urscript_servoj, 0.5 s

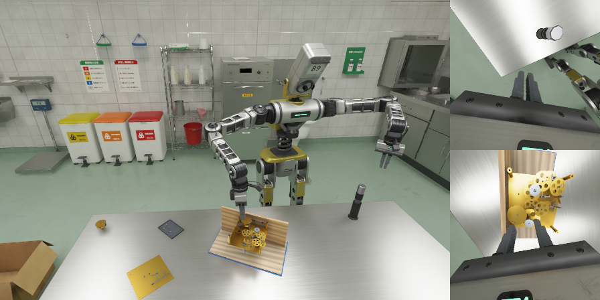R joints 68 73 -81 86 86 -70 -59, 458 -442 940, 14 7 -99, 94 -31 11, 38. L joints 109 61 -111 105 98 -84 -9, 430 298 1055, -1 -1 -100, -77 -64 1, 7. Torso joints 490. Base. Camera 1222 -718 1650, -87 22 -44, 25 97 0
servoj([1.1902, 1.2711, -1.4053, 1.4997, 1.5068, -1.2132, -1.0378]) # right
rq_move(167) # right
servoj([1.9087, 1.0689, -1.9327, 1.8254, 1.7191, -1.4692, -0.1545]) # left
rq_move(240) # left
set_torso([0.490])
set_base([0.000, 0.000, 0.0000])

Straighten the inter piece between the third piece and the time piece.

servoj([1.0877, 1.3224, -1.3763, 1.4676, 1.5848, -1.0277, -1.8557]) # right
rq_move(176) # right
rq_move(236) # left
set_base([0.000, 0.000, -0.0003])
